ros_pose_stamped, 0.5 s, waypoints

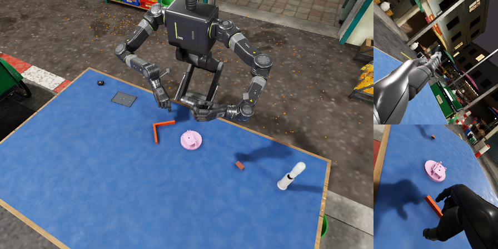R 479 59 88, 0 0 -100, 53 85 1, 45, tips 15 6 125, 16 90 126, 7 43 74, -10 40 66, -22 39 60. L 589 304 366, -16 -98 12, -98 15 -14, 0, tips 64 -96 79, 23 -80 105, 5 -84 111, -13 -79 106, -31 -69 91. Base. Camera 1174 557 1065, -52 -27 -81, -45 89 -1
right_pose: {position: {x: 0.4787, y: 0.0586, z: 0.0881}, orientation: {x: 0.274, y: 0.962, z: 0.003, w: 0.001}}
right_gripper: {position: 0.0453}
right_thumb: {thumb_x: 0.0154, thumb_y: 0.0063, thumb_z: 0.1249}
right_index: {index_x: 0.0156, index_y: 0.0901, index_z: 0.1258}
right_middle: {middle_x: 0.0065, middle_y: 0.0431, middle_z: 0.0738}
right_ring: {ring_x: -0.0096, ring_y: 0.0398, ring_z: 0.0658}
right_little: {little_x: -0.0215, little_y: 0.0389, little_z: 0.0598}
left_pose: {position: {x: 0.5889, y: 0.3037, z: 0.3655}, orientation: {x: 0.393, y: -0.536, z: 0.522, w: 0.535}}
left_gripper: {position: 0.0000}
left_thumb: {thumb_x: 0.0642, thumb_y: -0.0956, thumb_z: 0.0794}
left_index: {index_x: 0.0226, index_y: -0.0800, index_z: 0.1047}
left_middle: {middle_x: 0.0052, middle_y: -0.0839, middle_z: 0.1115}
left_ring: {ring_x: -0.0133, ring_y: -0.0787, ring_z: 0.1059}
left_little: {little_x: -0.0313, little_y: -0.0687, little_z: 0.0912}
base: {forward: 0.0000, left: 0.0000, turn_left: 0.000}

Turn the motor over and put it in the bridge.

right_pose: {position: {x: 0.4702, y: -0.0542, z: 0.0871}, orientation: {x: 0.322, y: 0.947, z: 0.004, w: 0.003}}
right_gripper: {position: 0.0264}
right_thumb: {thumb_x: 0.0154, thumb_y: 0.0216, thumb_z: 0.1233}
right_index: {index_x: 0.0156, index_y: 0.0722, index_z: 0.1244}
right_middle: {middle_x: 0.0065, middle_y: 0.0431, middle_z: 0.0728}
right_ring: {ring_x: -0.0097, ring_y: 0.0398, ring_z: 0.0657}
right_little: {little_x: -0.0215, little_y: 0.0391, little_z: 0.0594}
left_pose: {position: {x: 0.5889, y: 0.3038, z: 0.3656}, orientation: {x: 0.392, y: -0.535, z: 0.522, w: 0.536}}
left_thumb: {thumb_x: 0.0645, thumb_y: -0.0952, thumb_z: 0.0802}
left_index: {index_x: 0.0226, index_y: -0.0802, index_z: 0.1048}
left_middle: {middle_x: 0.0052, middle_y: -0.0840, middle_z: 0.1115}
left_ring: {ring_x: -0.0134, ring_y: -0.0788, ring_z: 0.1060}
left_little: {little_x: -0.0312, little_y: -0.0688, little_z: 0.0912}
base: {forward: 0.0000, left: -0.0005, turn_left: 0.000}
